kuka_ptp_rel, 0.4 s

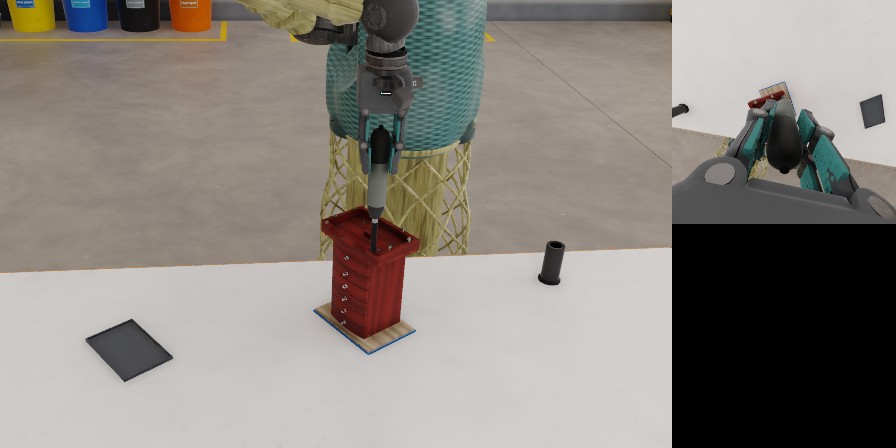R joints 119 32 70 98 -67 -83 54, 749 -71 383, 1 -1 -100, 10 -100 1, 30. Torso joints 663. Base. Camera 1823 -93 854, -87 -4 -49, -6 100 3

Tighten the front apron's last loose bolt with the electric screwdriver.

PTP_REL {A1 0.03, A2 0.07, A3 -0.05, A4 0.14, A5 -0.01, A6 0.06, A7 0.04}
GRIP(0.0)
